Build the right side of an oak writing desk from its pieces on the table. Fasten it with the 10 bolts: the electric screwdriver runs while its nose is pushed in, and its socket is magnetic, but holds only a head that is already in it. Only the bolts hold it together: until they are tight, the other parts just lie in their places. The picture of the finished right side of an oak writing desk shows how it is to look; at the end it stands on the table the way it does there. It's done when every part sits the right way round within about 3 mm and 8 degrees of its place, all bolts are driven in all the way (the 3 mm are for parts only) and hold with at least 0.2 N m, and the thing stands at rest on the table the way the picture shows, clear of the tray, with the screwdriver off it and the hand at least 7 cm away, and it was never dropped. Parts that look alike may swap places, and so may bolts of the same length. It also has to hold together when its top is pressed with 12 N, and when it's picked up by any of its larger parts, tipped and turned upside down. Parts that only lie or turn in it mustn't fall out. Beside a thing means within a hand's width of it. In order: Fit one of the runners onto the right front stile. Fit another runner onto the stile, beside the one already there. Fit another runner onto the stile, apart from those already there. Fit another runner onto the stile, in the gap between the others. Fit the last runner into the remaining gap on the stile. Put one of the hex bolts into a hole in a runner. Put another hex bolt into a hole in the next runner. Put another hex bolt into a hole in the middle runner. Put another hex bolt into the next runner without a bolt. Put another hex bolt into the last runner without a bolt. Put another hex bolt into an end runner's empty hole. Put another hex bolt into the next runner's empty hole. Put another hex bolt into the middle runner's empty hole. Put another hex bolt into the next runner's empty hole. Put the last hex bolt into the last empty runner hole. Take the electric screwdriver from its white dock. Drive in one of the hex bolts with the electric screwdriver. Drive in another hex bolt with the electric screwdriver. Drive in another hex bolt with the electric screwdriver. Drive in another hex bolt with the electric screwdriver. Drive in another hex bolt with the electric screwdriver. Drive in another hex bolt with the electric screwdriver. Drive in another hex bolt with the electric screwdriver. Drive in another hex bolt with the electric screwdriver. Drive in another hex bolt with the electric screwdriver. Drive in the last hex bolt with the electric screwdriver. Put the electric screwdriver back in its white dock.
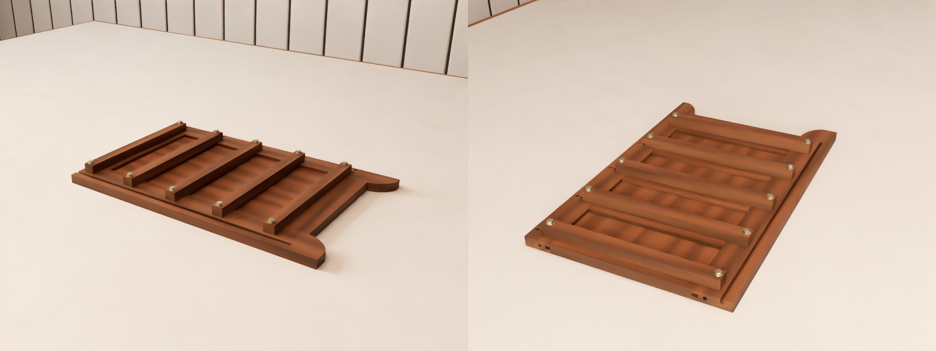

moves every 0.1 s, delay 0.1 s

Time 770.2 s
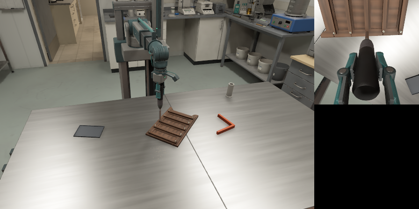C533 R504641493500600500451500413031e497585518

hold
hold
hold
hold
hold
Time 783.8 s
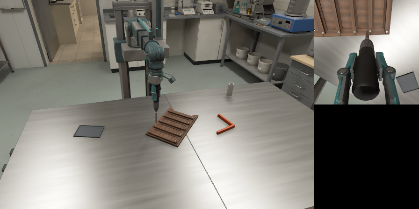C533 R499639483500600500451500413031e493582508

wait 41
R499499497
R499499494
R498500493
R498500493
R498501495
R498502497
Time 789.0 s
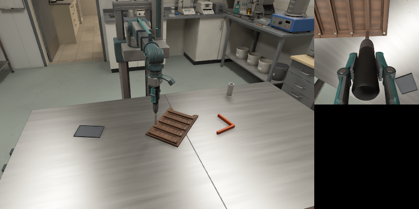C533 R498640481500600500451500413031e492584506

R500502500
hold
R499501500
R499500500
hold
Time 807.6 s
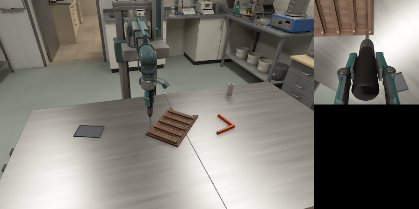C533 R490639469500600501451501413031e485582494

R498502497
R499503498
R500503499
R500503500
R500503500
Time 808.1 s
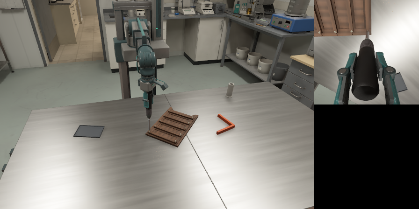C533 R489640468500600501451501413031e485584493

R500503500
R500502500
hold
hold
R501501499
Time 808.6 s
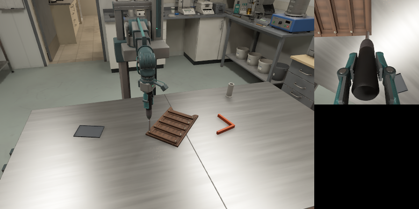C533 R489641468501600501451501413031e485584493

hold
R501502498
hold
R501499499
hold
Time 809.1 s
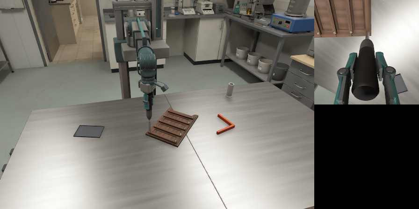C533 R490641468500600501451501413031e485585493

R501500499
hold
R501501500
hold
hold
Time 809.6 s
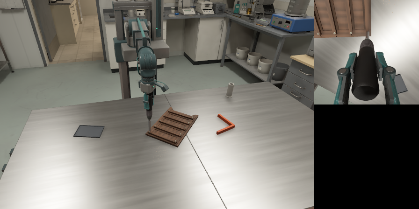C533 R490641467500600501451501413031e486585492

hold
hold
hold
hold
hold
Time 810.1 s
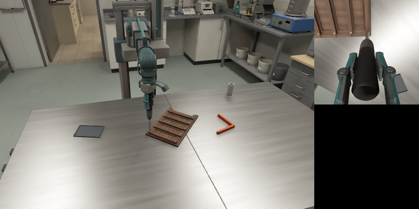C533 R490641467500600501451501413031e486585492

hold
hold
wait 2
R501502500
R501503500
R500504500
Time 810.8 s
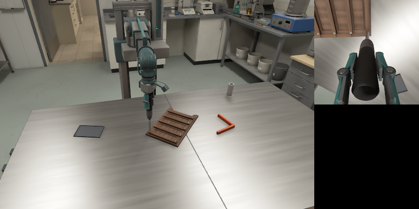C533 R490642467500600501451501413031e486585492

R499505500
hold
hold
hold
R500503499
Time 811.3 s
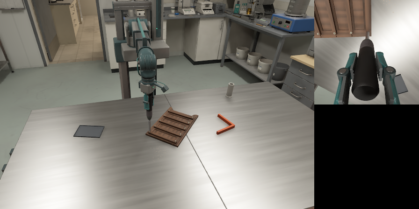C533 R490642468500600501451501413031e485585492

hold
hold
hold
hold
hold
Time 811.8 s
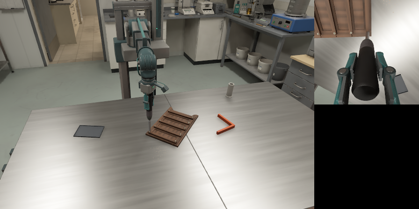C533 R490642467500600501451501413031e485585492

hold
hold
hold
R500503499
hold
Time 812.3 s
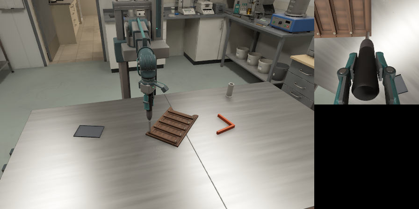C533 R490642467500600501451501413031e485586492

hold
hold
R499503500
hold
R499504500
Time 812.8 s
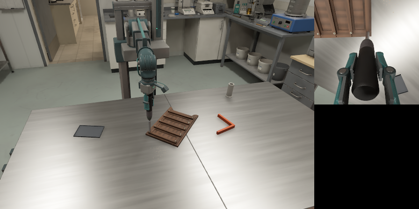C533 R490643467501600501451501413031e485586492

hold
hold
hold
hold
R500503500
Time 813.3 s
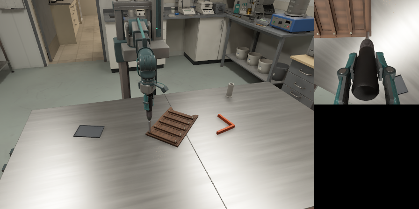C533 R490643468501600501451501413031e485586492

hold
hold
hold
hold
R500503500
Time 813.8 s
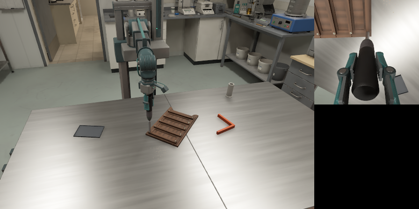C533 R490643468501600501451501413031e485586493

hold
R500504500
hold
hold
hold
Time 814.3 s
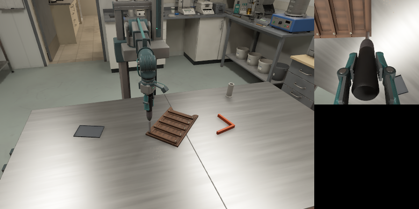C533 R490643468500600501451501413031e485586493

hold
R500504500
hold
R499503499
R500503499
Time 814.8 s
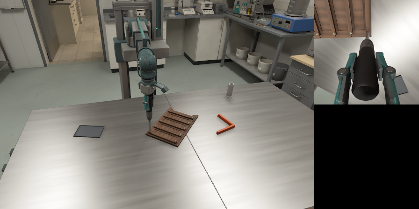C533 R490643468500600501451501413031e485587493

hold
hold
R500504500
hold
hold
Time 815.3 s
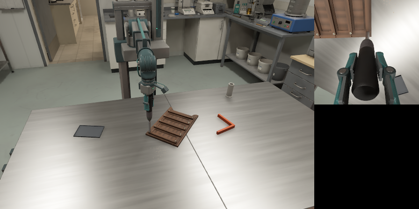C533 R490644468500600501451501413031e485587493

R500504499
hold
hold
hold
R500504500
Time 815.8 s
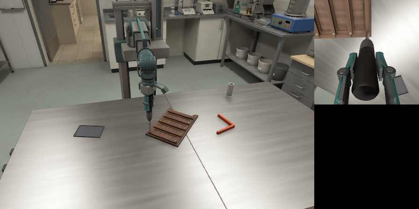C533 R490644467500600501452501412031e485587492

R500504501
hold
hold
hold
R500504500
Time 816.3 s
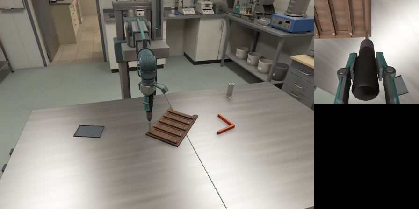C533 R490644468500600500451501413031e485587493

hold
hold
R500504499
hold
hold
R500504499
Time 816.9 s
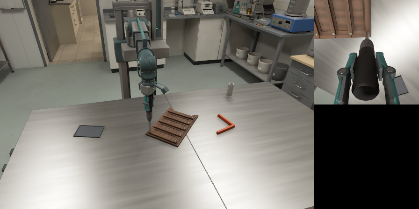C533 R490644468500600501451501413031e485587492

hold
hold
hold
R499505500
hold
hold
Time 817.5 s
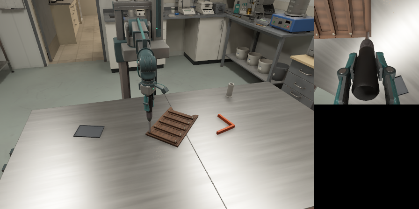C533 R490644467501600501451501413031e485587492

hold
hold
hold
hold
hold
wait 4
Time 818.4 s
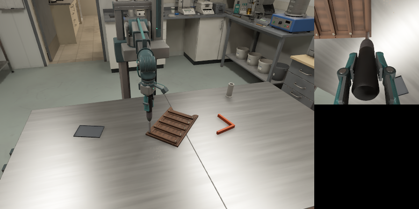C533 R490644468501600501451501413031e485587492

hold
hold
hold
hold
hold
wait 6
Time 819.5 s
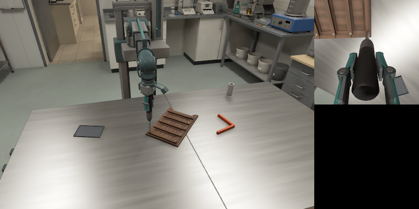C533 R490644468501600501451501413031e485587492

hold
hold
hold
hold
hold
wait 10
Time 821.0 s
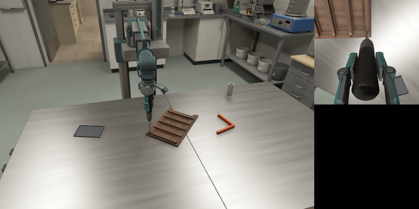C533 R490644468501600501451501413031e485587492

hold
hold
hold
hold
hold
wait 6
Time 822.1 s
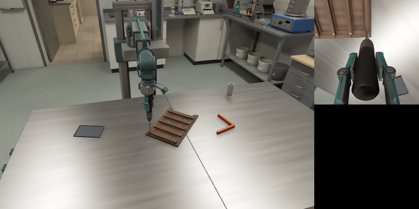C533 R490644468501600501451501413031e485587492

hold
hold
hold
hold
hold
hold
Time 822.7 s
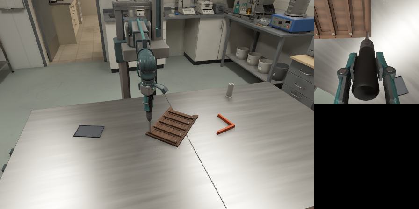C533 R490644468501600501451501413031e485587492

hold
hold
R502502499501500501500
R504500498502500503500
R510499494504500507500
R517499490506500511500
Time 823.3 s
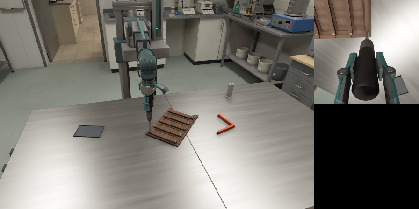C533 R490644467499600502451501413031e487587491

R523501486509500515500
R527503484510500518500
R529506483511500519500
R530508482511500520500
R528510483510500518500
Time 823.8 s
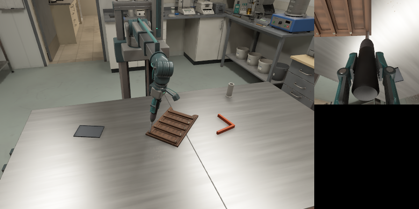C533 R500645462477596515451501413031e508590477

R525511486509500516500
R518508490506500511500
R511503494503500506500
R505496497500500501500
R500490499498500498500
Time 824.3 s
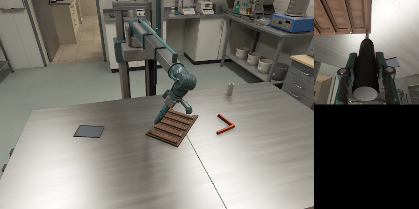C533 R508648457459588525451502413031e522596467

R499483500496500494500
R501479499494500490500
R505479495492500486500
R510480491491500483500
R515484487490500483500
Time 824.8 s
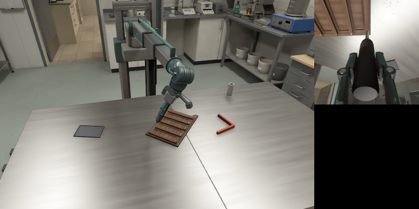C533 R508642456470594518451501413031e517586471

R519488484491500483500
R522492482491500485500
R524495482492500486500
R525498482493500488500
R525501482494500489500
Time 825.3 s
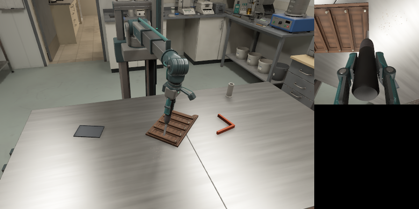C533 R516638450491599506451501413031e514581471

R520503485495500491500
R514504490
hold
hold
hold
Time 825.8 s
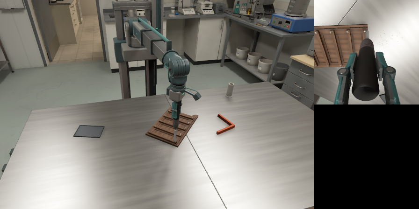C533 R523639445500600501451501413031e515582469

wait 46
R501498503
R501498506
R502499508
R502500508
R502501505
